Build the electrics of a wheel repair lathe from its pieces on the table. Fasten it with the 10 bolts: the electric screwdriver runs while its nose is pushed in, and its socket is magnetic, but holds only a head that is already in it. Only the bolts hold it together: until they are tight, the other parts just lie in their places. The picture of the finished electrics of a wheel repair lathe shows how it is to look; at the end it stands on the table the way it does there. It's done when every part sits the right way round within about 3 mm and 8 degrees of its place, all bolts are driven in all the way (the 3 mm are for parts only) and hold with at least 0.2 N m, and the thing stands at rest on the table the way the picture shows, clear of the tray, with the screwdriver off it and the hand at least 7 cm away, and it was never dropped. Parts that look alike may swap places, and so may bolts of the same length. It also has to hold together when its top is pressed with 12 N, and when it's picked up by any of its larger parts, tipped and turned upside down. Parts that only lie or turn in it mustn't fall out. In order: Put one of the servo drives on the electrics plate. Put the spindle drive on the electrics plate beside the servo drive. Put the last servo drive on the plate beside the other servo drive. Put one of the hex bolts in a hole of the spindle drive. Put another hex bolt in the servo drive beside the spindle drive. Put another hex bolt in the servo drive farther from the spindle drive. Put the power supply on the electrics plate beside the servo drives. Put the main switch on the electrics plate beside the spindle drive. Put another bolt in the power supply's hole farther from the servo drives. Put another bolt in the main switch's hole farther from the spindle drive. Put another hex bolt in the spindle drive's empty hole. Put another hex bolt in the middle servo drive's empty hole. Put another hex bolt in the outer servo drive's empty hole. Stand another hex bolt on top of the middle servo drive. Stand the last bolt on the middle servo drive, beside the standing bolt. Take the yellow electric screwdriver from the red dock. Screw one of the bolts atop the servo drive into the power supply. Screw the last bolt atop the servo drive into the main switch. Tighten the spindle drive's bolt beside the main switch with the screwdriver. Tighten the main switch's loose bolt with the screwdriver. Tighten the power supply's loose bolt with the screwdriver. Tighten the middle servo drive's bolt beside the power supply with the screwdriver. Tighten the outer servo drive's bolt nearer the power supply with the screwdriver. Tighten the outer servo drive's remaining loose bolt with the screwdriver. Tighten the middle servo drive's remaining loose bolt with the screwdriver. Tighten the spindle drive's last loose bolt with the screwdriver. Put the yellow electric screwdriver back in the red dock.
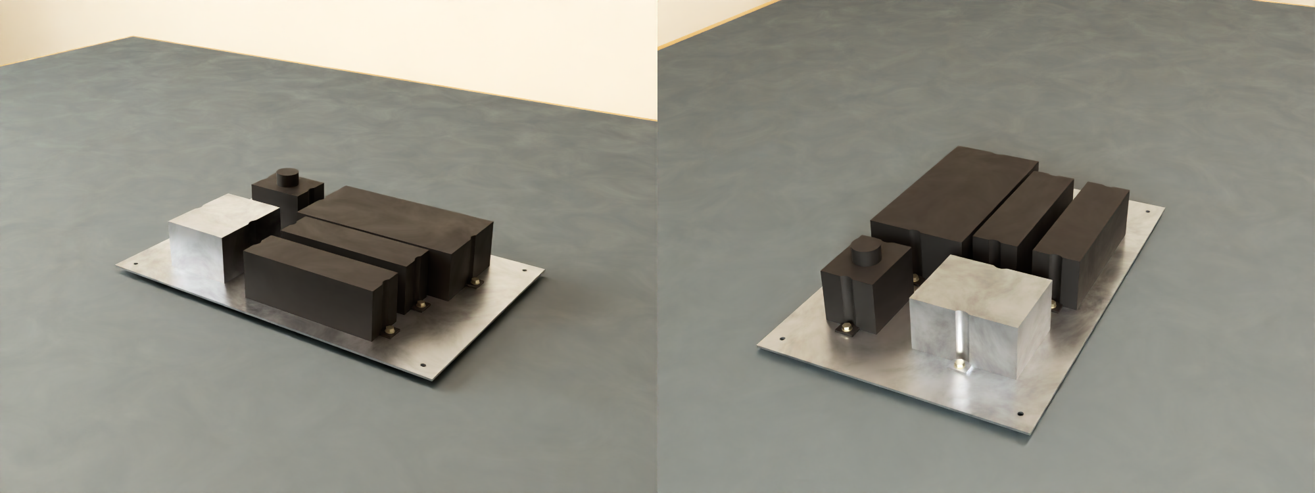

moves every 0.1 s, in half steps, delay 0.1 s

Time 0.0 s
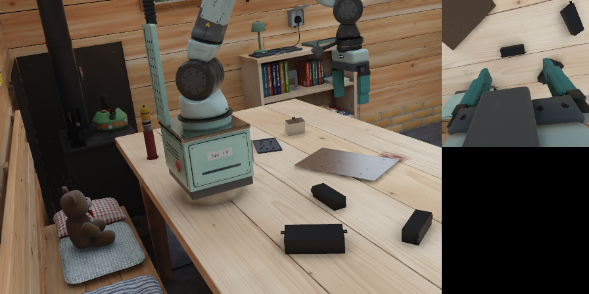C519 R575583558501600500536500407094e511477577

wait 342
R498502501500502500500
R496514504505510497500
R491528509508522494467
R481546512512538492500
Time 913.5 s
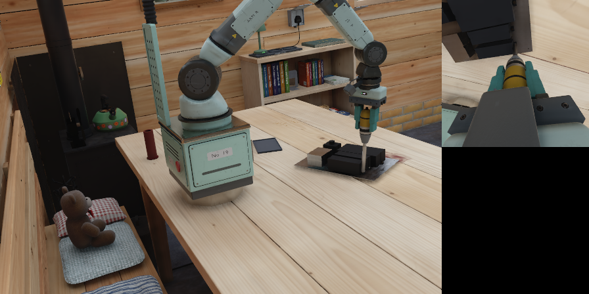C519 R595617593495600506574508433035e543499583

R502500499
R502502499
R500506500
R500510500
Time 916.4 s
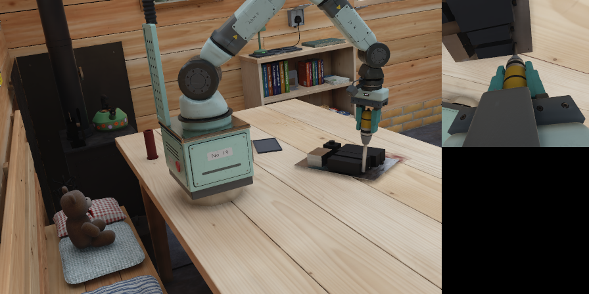C519 R595618593493600506574510433035e544501582

R502506499
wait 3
R500506500
R498506501
hold
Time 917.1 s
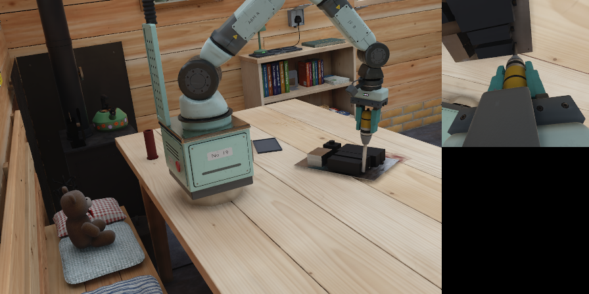C519 R595618593493600506574509433035e544500582

R498506501
hold
R498506501
hold
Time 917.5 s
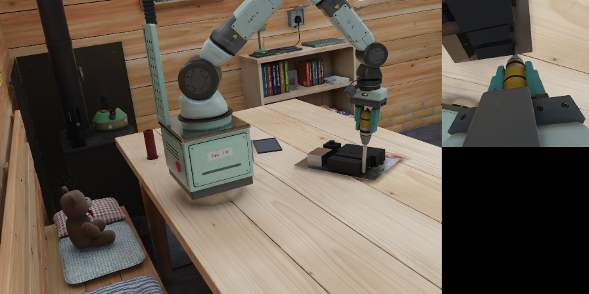C519 R595618593495600506574508433036e543500583

hold
hold
hold
hold
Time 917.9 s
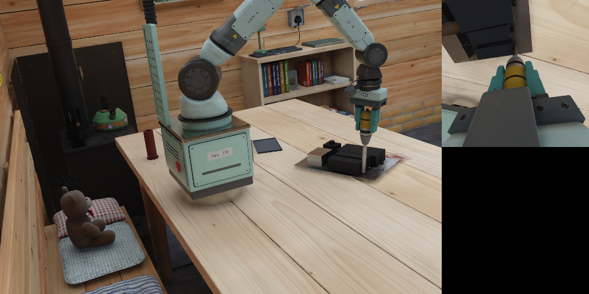C519 R595618593495600506574508433036e543500583

hold
hold
hold
hold
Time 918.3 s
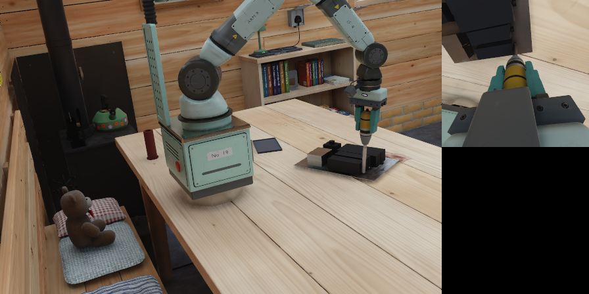C519 R595618593495600506574508433036e543500583

hold
hold
hold
hold
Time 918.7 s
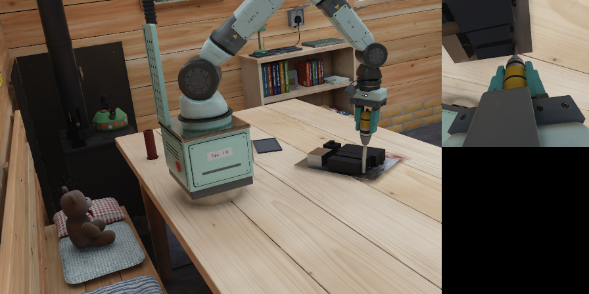C519 R595618593495600506574508433036e543500583

hold
hold
R497506499
hold
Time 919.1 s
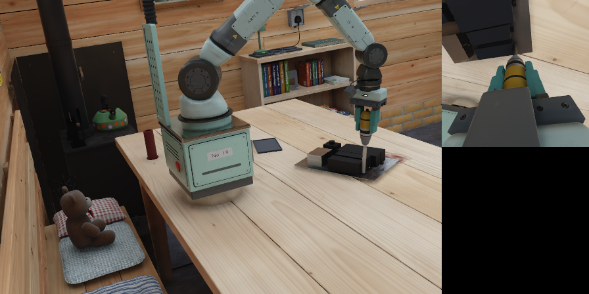C519 R595618593495600506574508433036e543500583

R498506501
hold
hold
hold
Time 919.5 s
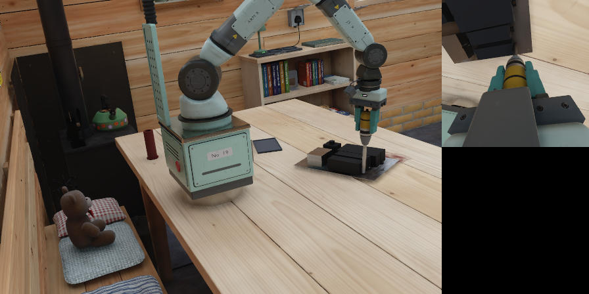C519 R595618593495600505574507433036e543500583

R497508499
hold
hold
hold
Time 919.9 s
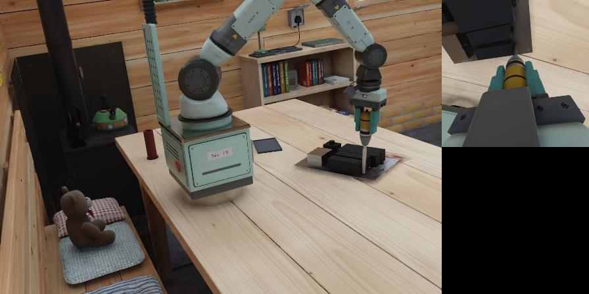C519 R595619593495600506574508433036e543500582

hold
hold
R498508501
hold
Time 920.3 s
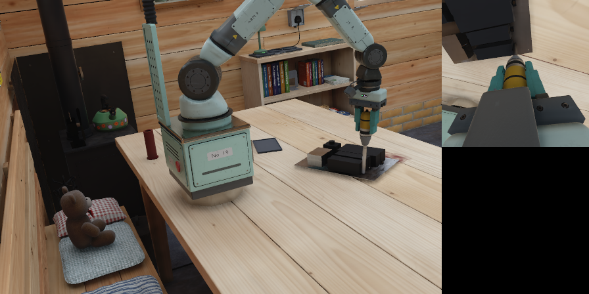C519 R595619593495600506574508433036e543500583

hold
hold
hold
hold
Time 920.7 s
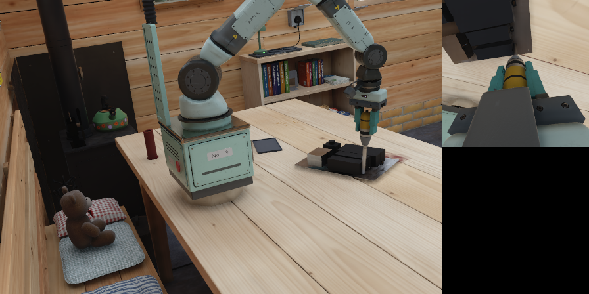C519 R595619593495600506574507433036e544500583

hold
hold
hold
R498508501
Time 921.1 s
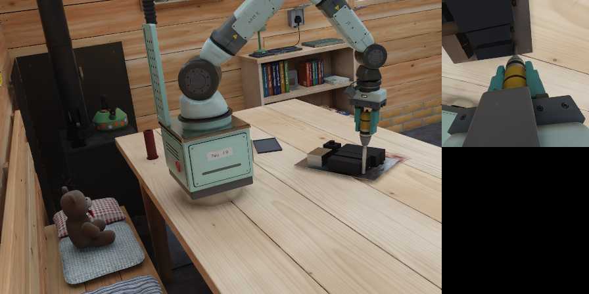C519 R595619593495600505574507433036e544500583

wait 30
R497506499
R497500499
R497494499
R498490501
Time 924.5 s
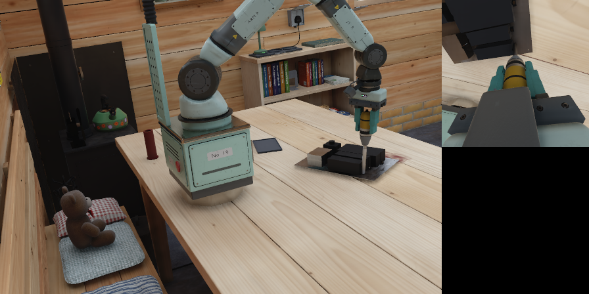C519 R595618593495600506574507433036e543500583

R499482498
R501468497
R504460498
R504458500
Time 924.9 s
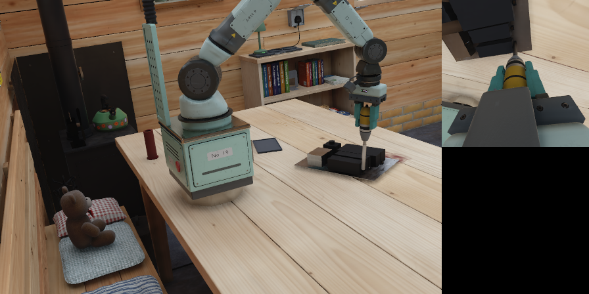C519 R595615593495600506574508433036e542498582

R506458504
R511468513
R518478522
R525484532498500501500
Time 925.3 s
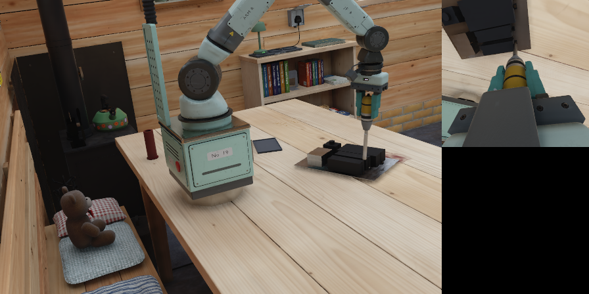C519 R597606595495600506574508433036e538495583

R528490533
R525500528
R517506516
hold
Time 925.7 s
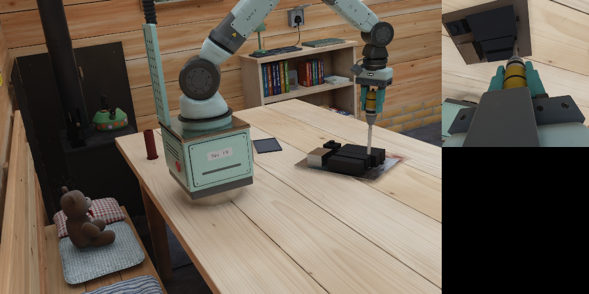C519 R602605601494600505574508433036e541497587

hold
R500498500
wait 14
R498502496
R498510492
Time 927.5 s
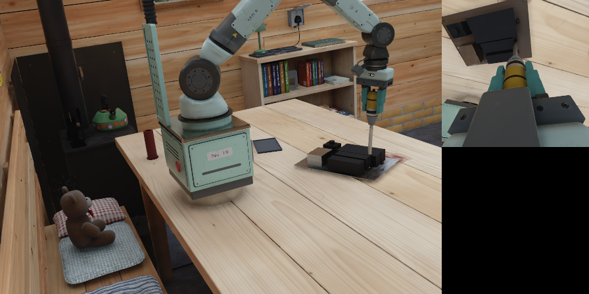C519 R602606602494600505574507433036e542498587

R498520492
R498528496
R498532501
R497534504
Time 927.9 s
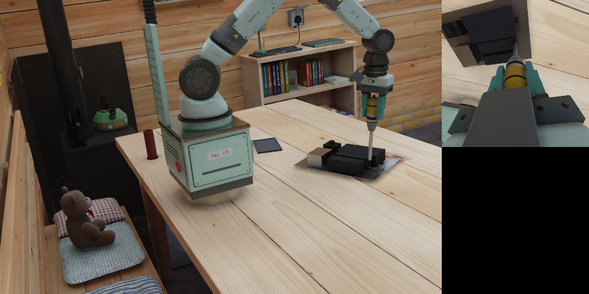C519 R602611600494600505574507433036e544500587

R497524504
R501514502502500499500
R500506500
hold
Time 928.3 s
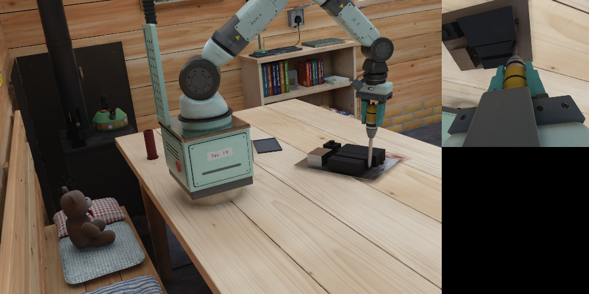C519 R602616601495600505574507433036e546502587

hold
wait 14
R499502503
R500504504
R499504503
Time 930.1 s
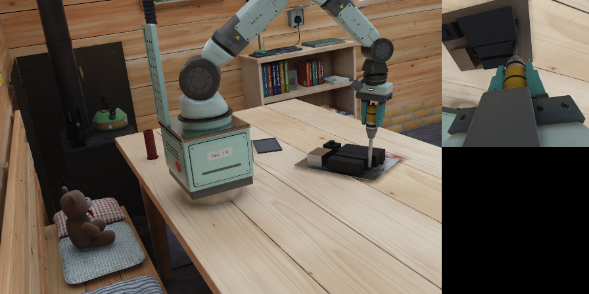C519 R602617601495600505574507433035e546503587

hold
R498502501
hold
R500500500
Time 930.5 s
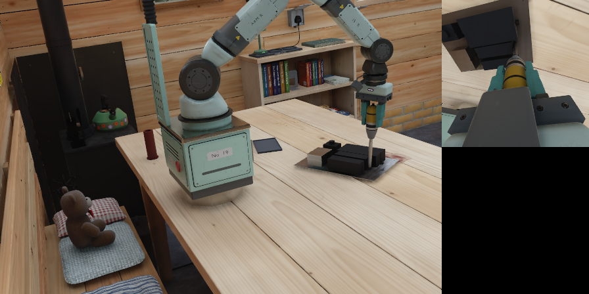C519 R602617601495600505574507433035e546503587

R500498500
R503500501
hold
R503500501
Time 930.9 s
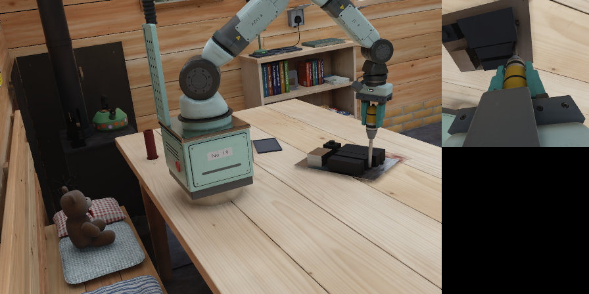C519 R602617601495600505574507433035e547503587

hold
hold
hold
hold
